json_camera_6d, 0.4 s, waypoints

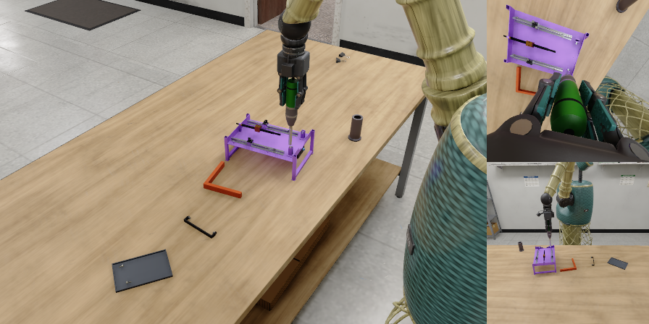R 146 -189 1335, 4 79 61, 88 26 -39, 35. Base. Camera 946, -3 -79 -61
{"arm": {"position": [0.146, -0.189, 1.335], "rotation": [0.465, -0.557, 0.688, 0.884, 0.257, -0.390], "gripper": 0.035}, "base": [0.000, 0.000, 0.000]}

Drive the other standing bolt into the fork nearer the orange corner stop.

{"arm": {"position": [0.146, -0.189, 1.336], "rotation": [0.464, -0.557, 0.689, 0.885, 0.256, -0.390], "gripper": 0.000}, "base": [0.000, 0.000, 0.000]}
